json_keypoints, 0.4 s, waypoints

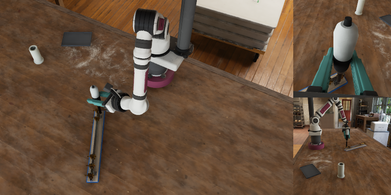R 319 -110 899, -3 -88 -48, -100 3 0, 30. Camera 763 382 1848, -48 -27 -84, -49 87 -1
{"arm": {"points": [322.4, -4.8, 956.5, 343.7, -111.0, 899.1, 294.1, -109.4, 899.1]}}

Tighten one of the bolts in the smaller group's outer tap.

{"arm": {"points": [322.6, -6.6, 957.3, 329.9, -112.3, 900.1, 309.9, -111.8, 900.1]}}
